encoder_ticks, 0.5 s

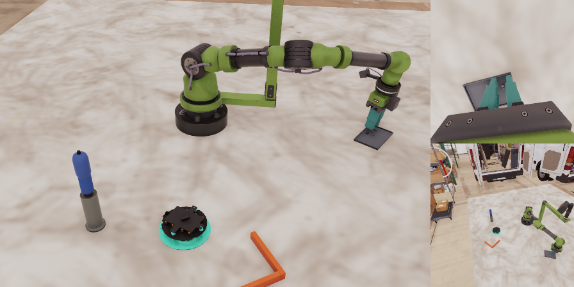R joints -64 72 63 61 -82 95 35, -24 540 26, -8 -10 -99, -79 62 0, 19. Camera 1184 208 787, -80 -11 -59, -13 99 0
1324,2864,2762,2748,1113,3133,2447,19

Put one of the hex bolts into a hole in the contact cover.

1319,2874,2756,2737,1115,3134,2436,18
